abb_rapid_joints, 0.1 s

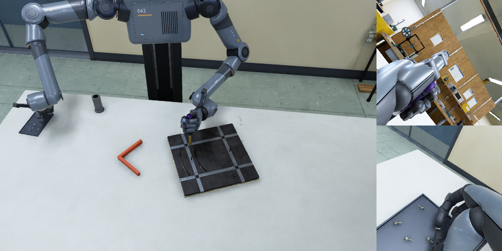R joints 27 92 -68 101 85 -85 -156, 307 -572 19, 5 -24 -97, -100 1 -5, 2, tips 17 33 108, 25 60 109, 6 43 75, -13 41 66. L joints 0 36 -41 107 42 26 74, 526 55 183, 26 -94 23, -94 -30 -19, 0, tips 70 -93 79, 25 -47 84, 6 -37 74, -13 -39 73. Torso joints 656. Base. Camera 1411 43 1087, -69 5 -73, 7 100 0
T_ROB_R: MoveAbsJ [27.5,91.6,-68.4,101.2,84.9,-84.6,-155.7], vmax, fine, tool0;
T_ROB_R: g_MoveTo 1.8;
T_ROB_R: Set_thumb [16.9,33.3,107.6];
T_ROB_R: Set_index [25.1,59.6,109.2];
T_ROB_R: Set_middle [5.6,43.5,74.9];
T_ROB_R: Set_ring [-13.1,40.6,66.3];
T_ROB_L: MoveAbsJ [0.1,36.1,-41.3,106.6,41.5,26.1,74.0], vmax, fine, tool0;
T_ROB_L: g_MoveTo 0.0;
T_ROB_L: Set_thumb [70.3,-93.3,79.1];
T_ROB_L: Set_index [24.6,-47.2,84.0];
T_ROB_L: Set_middle [5.6,-37.2,73.9];
T_ROB_L: Set_ring [-12.8,-38.7,73.3];
Set_torso [656.4];
Set_base [0.0,0.0,0.0];

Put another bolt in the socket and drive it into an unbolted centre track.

T_ROB_R: MoveAbsJ [27.3,91.4,-68.4,101.0,85.4,-84.5,-155.0], vmax, fine, tool0;
T_ROB_R: g_MoveTo 2.2;
T_ROB_R: Set_thumb [16.9,32.7,107.6];
T_ROB_R: Set_index [25.5,59.9,109.3];
T_ROB_R: Set_middle [5.6,43.5,74.4];
T_ROB_R: Set_ring [-13.3,40.6,65.8];
T_ROB_L: MoveAbsJ [-0.2,36.0,-41.5,106.1,41.9,26.2,74.3], vmax, fine, tool0;
T_ROB_L: Set_thumb [67.2,-95.3,79.3];
T_ROB_L: Set_index [24.7,-46.0,81.5];
T_ROB_L: Set_middle [5.6,-38.2,69.8];
T_ROB_L: Set_ring [-12.9,-39.1,69.1];
